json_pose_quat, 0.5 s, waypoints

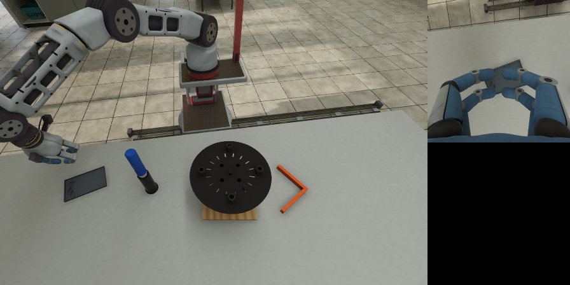R 802 -516 137, -27 -9 -96, 3 99 -11, 10, tips 18 -13 131, 18 13 131, -18 12 130, -18 -13 130. Base. Camera 1235 -47 672, -62 6 -78, 13 99 -3
{"arm": {"position": [0.802, -0.516, 0.137], "rotation": [0.138, -0.024, -0.989, 0.050], "gripper": 0.010, "thumb": [0.018, -0.013, 0.131], "index": [0.018, 0.013, 0.131], "middle": [-0.018, 0.012, 0.130], "ring": [-0.018, -0.013, 0.130]}, "base": [0.000, 0.000, 0.000]}

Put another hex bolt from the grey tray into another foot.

{"arm": {"position": [0.825, -0.559, 0.034], "rotation": [0.040, -0.138, -0.989, 0.020], "thumb": [0.018, -0.013, 0.130], "middle": [-0.018, 0.013, 0.130]}}
